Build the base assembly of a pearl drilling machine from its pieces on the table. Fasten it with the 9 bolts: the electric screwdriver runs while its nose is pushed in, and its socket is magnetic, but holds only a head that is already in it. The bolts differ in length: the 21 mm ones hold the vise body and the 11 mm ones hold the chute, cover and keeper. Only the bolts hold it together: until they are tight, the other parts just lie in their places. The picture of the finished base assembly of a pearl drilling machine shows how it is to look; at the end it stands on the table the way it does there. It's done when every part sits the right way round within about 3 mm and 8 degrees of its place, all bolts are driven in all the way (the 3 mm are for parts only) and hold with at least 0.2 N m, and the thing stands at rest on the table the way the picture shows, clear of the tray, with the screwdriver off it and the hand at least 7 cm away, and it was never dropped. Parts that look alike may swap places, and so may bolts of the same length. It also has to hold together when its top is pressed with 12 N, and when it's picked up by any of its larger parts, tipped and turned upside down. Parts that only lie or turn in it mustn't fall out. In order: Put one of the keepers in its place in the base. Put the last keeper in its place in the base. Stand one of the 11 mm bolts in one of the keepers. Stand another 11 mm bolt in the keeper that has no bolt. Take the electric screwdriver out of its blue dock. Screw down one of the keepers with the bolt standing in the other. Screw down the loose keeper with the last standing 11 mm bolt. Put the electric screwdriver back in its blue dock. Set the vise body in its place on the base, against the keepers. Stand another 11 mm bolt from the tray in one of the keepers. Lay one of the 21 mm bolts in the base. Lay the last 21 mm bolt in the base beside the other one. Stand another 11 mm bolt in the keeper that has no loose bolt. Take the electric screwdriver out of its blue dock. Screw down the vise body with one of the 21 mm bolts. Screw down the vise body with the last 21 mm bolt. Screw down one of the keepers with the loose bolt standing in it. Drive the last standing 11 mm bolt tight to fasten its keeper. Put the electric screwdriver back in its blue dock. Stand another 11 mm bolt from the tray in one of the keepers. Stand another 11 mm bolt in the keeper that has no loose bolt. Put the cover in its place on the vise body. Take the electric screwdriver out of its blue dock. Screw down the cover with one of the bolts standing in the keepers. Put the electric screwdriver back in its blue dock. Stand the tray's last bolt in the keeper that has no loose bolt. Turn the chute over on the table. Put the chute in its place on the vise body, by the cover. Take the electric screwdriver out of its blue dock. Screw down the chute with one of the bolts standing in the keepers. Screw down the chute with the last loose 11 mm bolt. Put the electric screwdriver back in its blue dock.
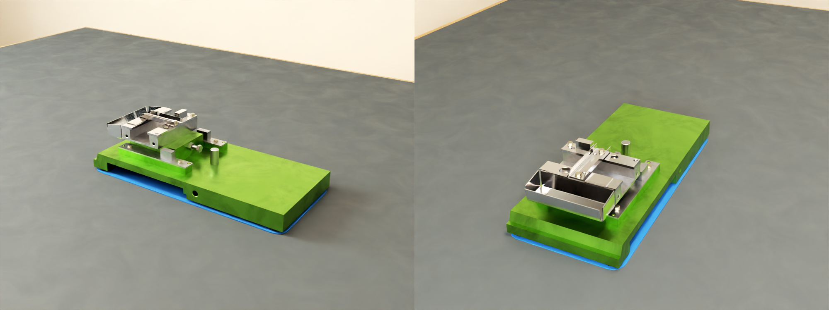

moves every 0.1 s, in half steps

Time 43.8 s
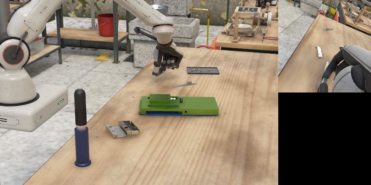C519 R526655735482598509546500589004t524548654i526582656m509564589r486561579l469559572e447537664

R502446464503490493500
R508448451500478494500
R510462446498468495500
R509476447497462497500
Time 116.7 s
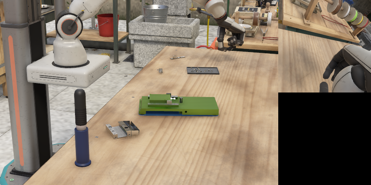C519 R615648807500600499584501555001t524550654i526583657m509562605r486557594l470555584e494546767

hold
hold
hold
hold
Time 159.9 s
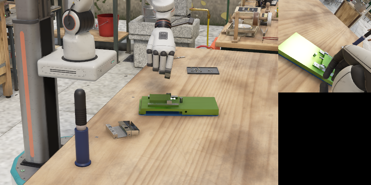C519 R532641683499600500492500400001t524550655i526583657m509562605r486557594l470556585e458519762

B500529501
B500514500
hold
hold
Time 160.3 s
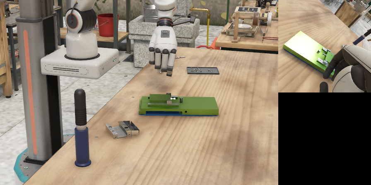C519 R534641688499600500492500400001t524550655i526583657m509562605r486557594l470556585e460519770

hold
hold
hold
hold
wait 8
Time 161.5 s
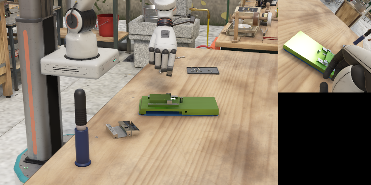C519 R534641688499600501492501400001t524550655i526583657m509562605r486557594l470556585e460519770

R516494513500506500500
R537486531500512500500
R558486548500522500500
R568492559500532500500
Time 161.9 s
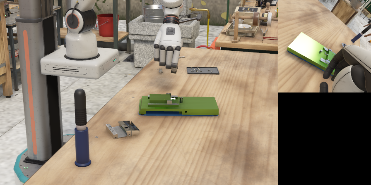C519 R541639694500600500483500402001t524550655i526583657m509562605r486557594l470556585e465520770

R572498565500536500500
R566502569502538501500
R559504571502538501500
R555502571502538501500
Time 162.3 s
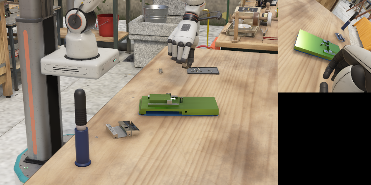C519 R556639708500600500455500411001t524550655i526583657m509562605r486557594l470556585e479527771

R551500569502536501500
R550500571503536499500
R549502575503538499500
R545506578503538499500
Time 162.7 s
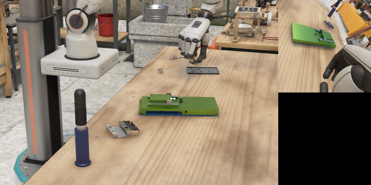C519 R567639724500600499432500427001t524550655i526583657m509562605r486557594l470556585e492535773

R541508578503538499500
R539508577503538499500
R538510579503538499500
R539512584502538501500
